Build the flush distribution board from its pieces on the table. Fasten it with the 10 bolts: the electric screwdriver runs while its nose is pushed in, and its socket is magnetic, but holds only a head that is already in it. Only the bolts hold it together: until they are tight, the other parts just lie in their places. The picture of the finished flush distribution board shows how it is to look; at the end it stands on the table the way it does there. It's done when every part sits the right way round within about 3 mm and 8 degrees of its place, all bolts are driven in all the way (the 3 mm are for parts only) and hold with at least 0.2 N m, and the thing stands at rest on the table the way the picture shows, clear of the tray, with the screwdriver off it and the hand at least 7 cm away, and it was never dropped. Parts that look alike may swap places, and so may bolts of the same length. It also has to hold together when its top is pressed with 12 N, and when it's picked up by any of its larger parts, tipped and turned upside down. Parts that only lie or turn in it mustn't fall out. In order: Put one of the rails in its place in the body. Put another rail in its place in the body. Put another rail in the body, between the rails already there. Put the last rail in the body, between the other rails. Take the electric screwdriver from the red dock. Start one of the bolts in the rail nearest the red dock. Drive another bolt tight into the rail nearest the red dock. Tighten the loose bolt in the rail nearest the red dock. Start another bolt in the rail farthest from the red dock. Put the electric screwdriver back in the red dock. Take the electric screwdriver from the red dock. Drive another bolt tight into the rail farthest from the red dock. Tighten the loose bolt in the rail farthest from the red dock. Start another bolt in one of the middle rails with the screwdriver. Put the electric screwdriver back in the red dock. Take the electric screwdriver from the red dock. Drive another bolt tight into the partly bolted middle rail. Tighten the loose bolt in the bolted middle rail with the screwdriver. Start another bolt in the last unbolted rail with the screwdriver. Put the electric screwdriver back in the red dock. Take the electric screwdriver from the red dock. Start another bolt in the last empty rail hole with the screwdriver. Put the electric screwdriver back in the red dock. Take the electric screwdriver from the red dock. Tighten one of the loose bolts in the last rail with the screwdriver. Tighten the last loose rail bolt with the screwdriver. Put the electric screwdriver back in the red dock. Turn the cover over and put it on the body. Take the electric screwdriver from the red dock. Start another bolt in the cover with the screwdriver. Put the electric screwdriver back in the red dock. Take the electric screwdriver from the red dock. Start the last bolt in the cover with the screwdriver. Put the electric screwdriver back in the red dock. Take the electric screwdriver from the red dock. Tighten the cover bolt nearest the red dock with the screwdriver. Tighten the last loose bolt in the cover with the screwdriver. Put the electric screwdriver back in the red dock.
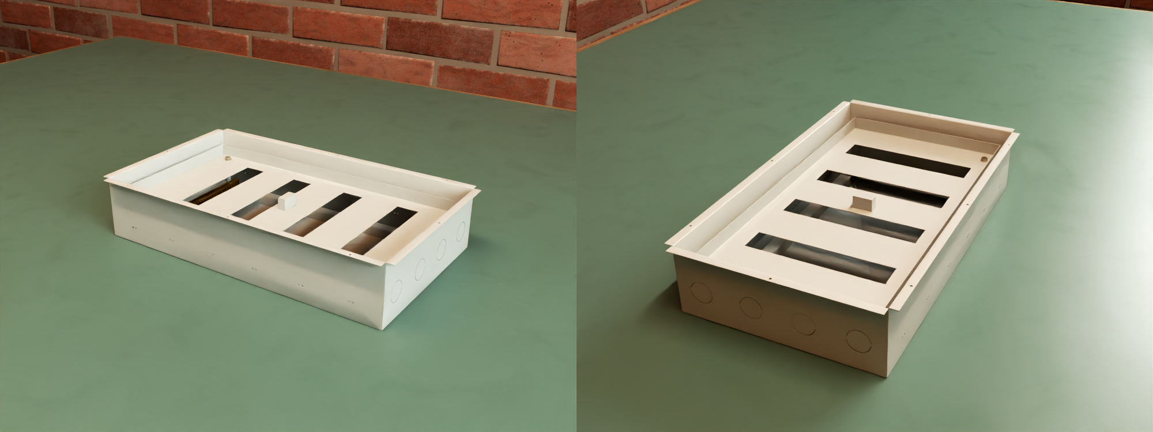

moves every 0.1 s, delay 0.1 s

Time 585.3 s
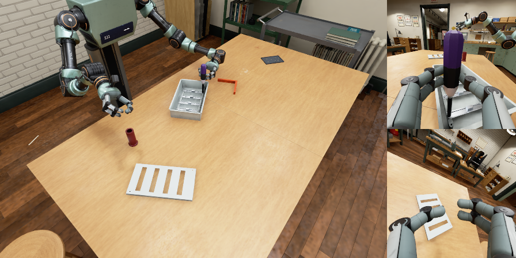C546 R433643409561535429446452431020t500481629i512518631m488518631e344667487 L514685540451503413413501549024t500521645i512480646m488480646e471667624

hold
hold
hold
L499503502
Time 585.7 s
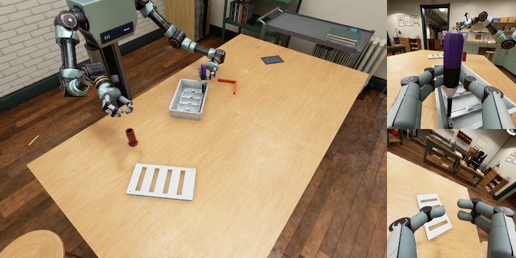C546 R433643409561535429446452431020t500481629i512518631m488518631e344667487 L514685540451503413413501549024t500521645i512480646m488480646e471667624

hold
hold
L499503501
hold
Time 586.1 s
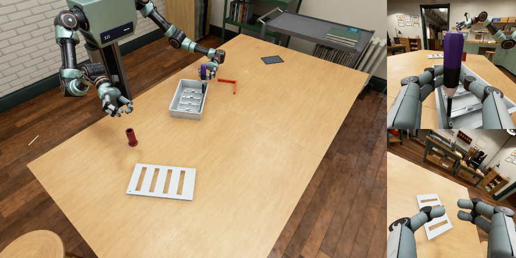C546 R433643409561535429446452431020t500481629i512518631m488518631e344667487 L514685541451503413413501549024t500521645i512480646m488480646e471667624

L499501501
L499499501
L499498501
L499498501
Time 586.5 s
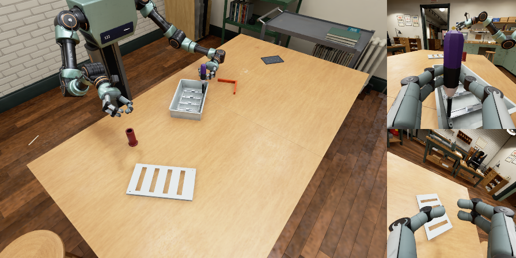C546 R433643409561535429446452431020t500481629i512518631m488518631e344667487 L514685540451503413413500549024t500521645i512480646m488480646e471667625

hold
hold
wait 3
L499499500
hold
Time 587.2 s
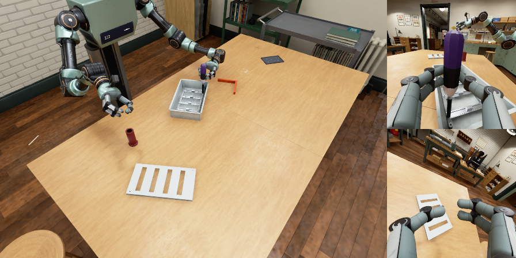C546 R433643409561535429446452431020t500481629i512518631m488518631e344667487 L514685541451504413413500549024t500521645i512480646m488480646e471667625

hold
L499499501500498500500
L498499501500496500500
L498499502500496500500
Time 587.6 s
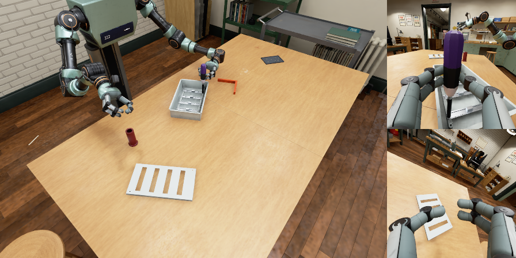C546 R433643409560535429446452431020t500481629i512518631m488518631e344667487 L514685540453504412412500547024t500521645i512480646m488480646e470668626

L498499501500497500500
L499498500499499500500
L499498500499502500500
L500497500500503500500
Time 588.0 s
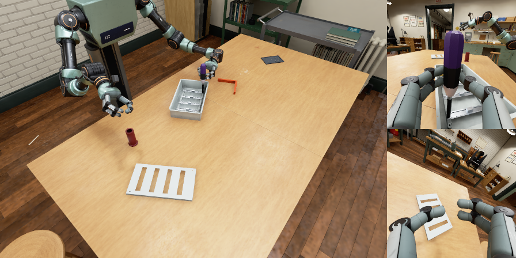C546 R433643409560535429446452431020t500481629i512518631m488518631e344667487 L513685540455503411411500545024t500521645i512480646m488480646e468670628

L499496500500503500500
L499496500
L499495500500501500500
L499494500
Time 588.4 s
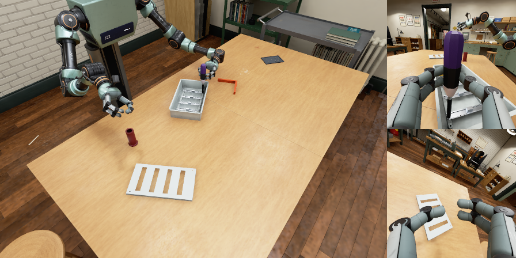C546 R433643409560535429446452431020t500481629i512518631m488518631e344667487 L514685540452504412412500548024t500521645i512480646m488480646e470668626

hold
L499498501
L499498501
hold
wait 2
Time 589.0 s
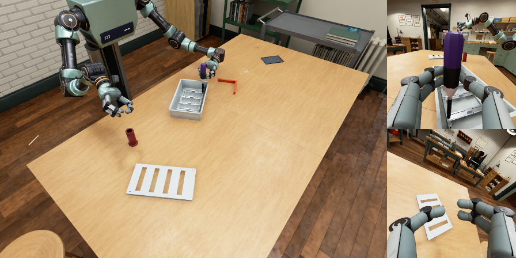C546 R433643409560535429446452431020t500481629i512518631m488518631e344667487 L514683540452504412412500548024t500521645i512480646m488480646e470668626

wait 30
R499498501
R499496501 L499496501
R499493501 L499491501
R499491501 L499484501
R498489501 L499477500
